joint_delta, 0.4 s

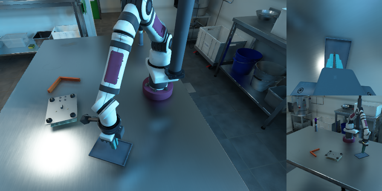R joints -53 45 97 -19 50 -108, 261 320 40, 1 -10 -99, 47 88 -9, 6. Camera 218 646 588, -15 -72 -68, -98 20 0

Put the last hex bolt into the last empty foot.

R486532463285628675494
